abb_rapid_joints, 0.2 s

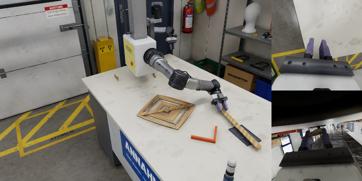R joints 59 99 -84 113 -148 94 123, 291 -711 31, -11 -85 -52, 99 -13 0, 30. L joints 90 67 -87 116 115 -74 -53, 439 254 109, -8 -49 -87, -99 17 0, 20. Torso joints 144. Base. Camera -586 -1645 896, 26 82 -51, 94 -34 -6
T_ROB_R: MoveAbsJ [58.5,99.2,-83.6,112.6,-147.7,94.5,122.6], vmax, fine, tool0;
T_ROB_R: g_MoveTo 30.3;
T_ROB_L: MoveAbsJ [90.4,66.7,-87.4,115.9,114.9,-73.7,-53.3], vmax, fine, tool0;
T_ROB_L: g_MoveTo 20.2;
Set_torso [143.6];
Set_base [0.0,0.0,0.0];

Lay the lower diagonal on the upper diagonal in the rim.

T_ROB_R: MoveAbsJ [58.5,98.4,-83.1,115.1,-147.0,96.9,123.9], vmax, fine, tool0;
T_ROB_R: g_MoveTo 0.0;
T_ROB_L: MoveAbsJ [90.4,66.7,-87.4,115.8,114.9,-73.8,-53.5], vmax, fine, tool0;
